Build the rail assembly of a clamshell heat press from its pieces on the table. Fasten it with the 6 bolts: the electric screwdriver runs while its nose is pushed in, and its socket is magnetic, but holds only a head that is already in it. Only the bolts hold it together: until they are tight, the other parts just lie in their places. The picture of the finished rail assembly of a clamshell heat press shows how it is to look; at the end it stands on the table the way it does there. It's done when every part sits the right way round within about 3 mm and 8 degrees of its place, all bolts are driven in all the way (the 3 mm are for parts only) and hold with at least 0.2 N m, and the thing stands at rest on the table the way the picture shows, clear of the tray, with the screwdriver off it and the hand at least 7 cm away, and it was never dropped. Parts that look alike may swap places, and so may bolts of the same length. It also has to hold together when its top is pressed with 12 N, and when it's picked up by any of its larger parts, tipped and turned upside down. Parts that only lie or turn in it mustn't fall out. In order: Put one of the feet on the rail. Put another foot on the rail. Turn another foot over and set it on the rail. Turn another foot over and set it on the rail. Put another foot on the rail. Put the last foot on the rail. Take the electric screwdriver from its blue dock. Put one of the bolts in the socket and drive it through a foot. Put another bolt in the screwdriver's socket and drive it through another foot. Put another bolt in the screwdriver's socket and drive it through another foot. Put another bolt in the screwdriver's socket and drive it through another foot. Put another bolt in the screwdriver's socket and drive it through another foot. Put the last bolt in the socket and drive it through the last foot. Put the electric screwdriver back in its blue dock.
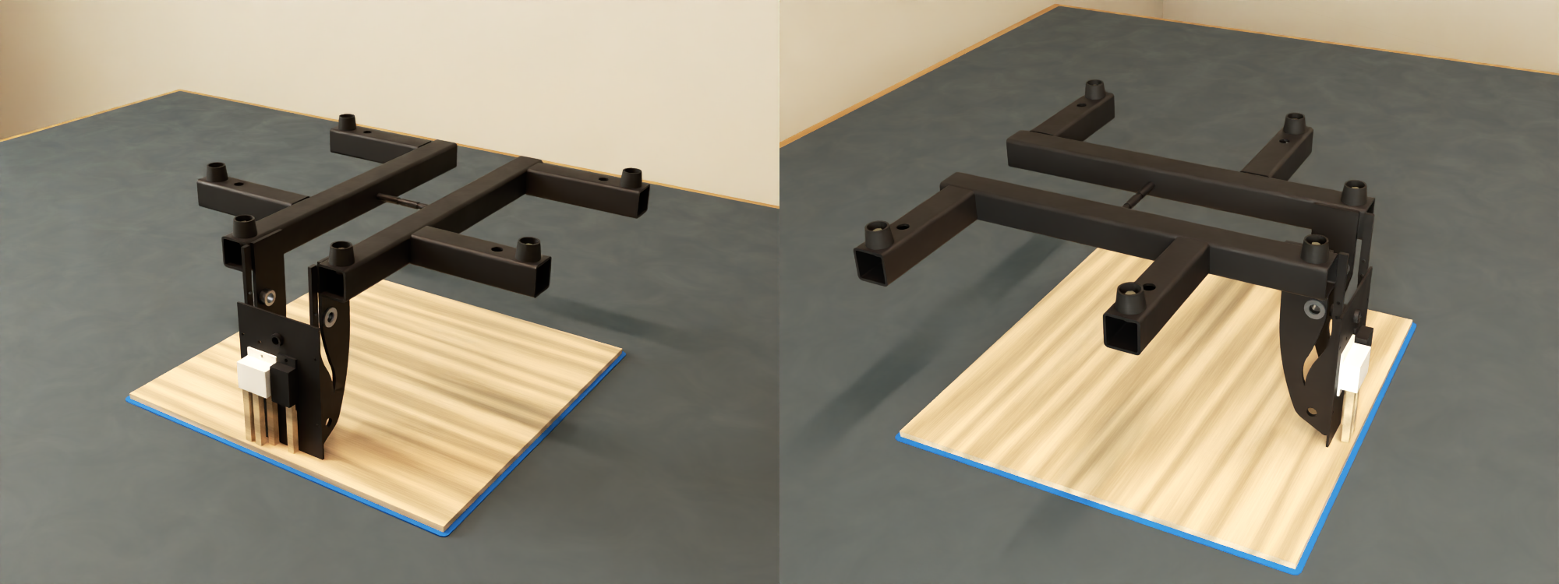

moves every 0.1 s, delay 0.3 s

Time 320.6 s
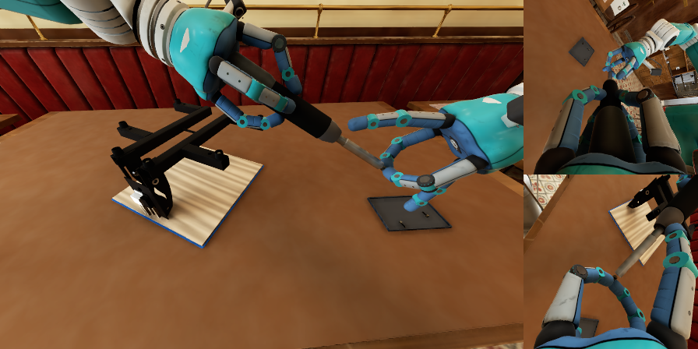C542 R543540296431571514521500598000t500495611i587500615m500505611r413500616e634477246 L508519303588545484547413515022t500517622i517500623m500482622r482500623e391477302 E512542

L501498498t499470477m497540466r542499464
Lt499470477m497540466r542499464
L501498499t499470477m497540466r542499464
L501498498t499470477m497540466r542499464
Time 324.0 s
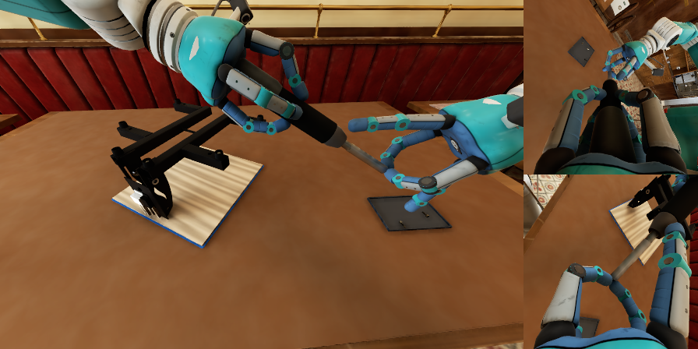C542 R544540296431571514521500598003t500492610i588500616m500508610r412500615e634477246 L509520303588545484548413514022t500517622i517500623m500482622r482500623e393477303 E512542

Rt500499501i504500496m500499500r496500497 Lt499470478i459499466m498540466r542499464
Rt500502500i503500497 Lt499470478i459499466m498540466r542499464
Rt500503500m500499500 Lt499470478i459499466m498540466r542499464
Rr497500497 Lt499470478i459499466m498540466r542499464
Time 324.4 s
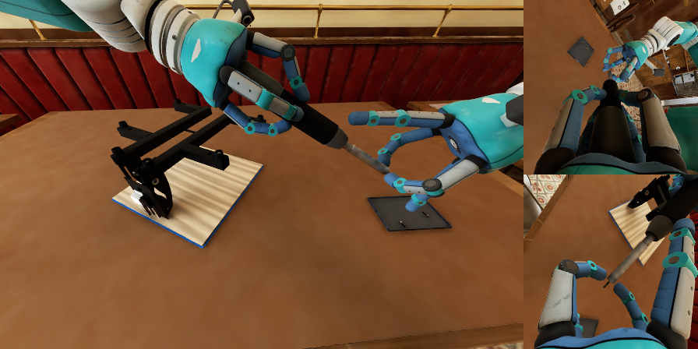C542 R543540296431571514521500598019t500483612i594500610m500515611r410500614e634477246 L510520303588545484547413515022t500517622i517500623m500482622r482500623e394477303 E512542

Rr497500497 Lt499470478i459499466m498540466r542499464
Rr497500497 Lt499470478i459499466m498540466r542499464
Lt499470478i459499466m498540466r542499464
Rr497500497 Lt499470478i459499466m498540466r542499464
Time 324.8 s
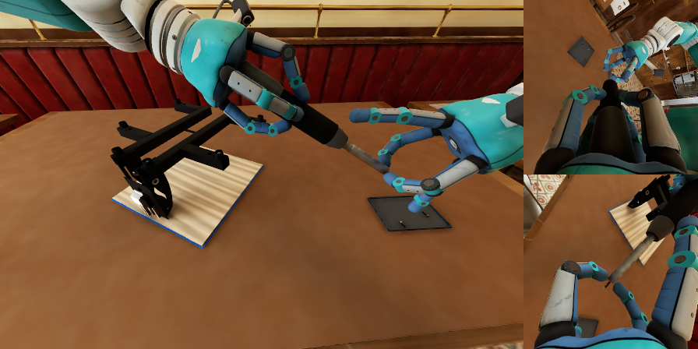C542 R543540296431571514521500598015t500486612i596500608m500514611r407500612e634477246 L510520303588545484547413515022t500517622i517500623m500482622r482500623e394477303 E512542

Rr497500497 Lt499470478i459499466m498540466r542499464
Lt499470478i459499466m498540466r542499464
Lt499470478i459499466m498540466r542499464
Lt499470478i459499466m498540466r542499464
Lt499470478i459499466m498540466r542499464
Lt499470478i459499466m498540466r542499464
Lt499470478i459499466m498540466r542499464
Lt499470478i459499466m498540466r542499464
Lt499470478i459499466m498540466r542499464
Lt499470478i459499466m498540466r542499464
Lt499470478i459499466m498540466r542499464
Lt499470478i459499466m498540466r542499464
Lt499470478i459499466m498540466r542499464
Lt499470478i459499466m498540466r542499464
Lt499470478i459499466m498540466r542499464
Lt499470478i459499466m498540466r542499464
Lt499470478i459499466m498540466r542499465
Lt499470478i459499466m498540466r542499465
Lt499470478i459499466m498540466r542499464
Lt499470478i459499466m498540466r542499464
Lt499470478i459499466m498540466r542499464
Lt499470478i459499466m498540466r542498464
Lt499470478i459499466m498540466r542498464
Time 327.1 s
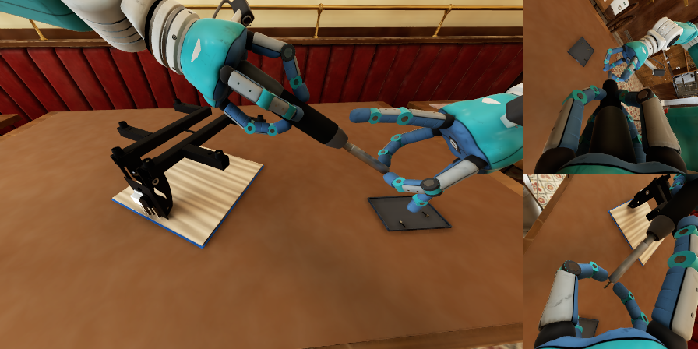C542 R543540296431571514521500598015t500486612i596500608m500514611r408500612e634477246 L510520303588545484547413515022t500517622i517500623m500482622r482500623e394477303 E512542

Lt499470478i459499466m498540466r542498464
Lt499470478i459499466m498540466r542498464
Lt499470478i459498466m498540465r542498464
Lt499470478i459498466m498540465r542498464
Lt499470478i459498466m498540465r542498464
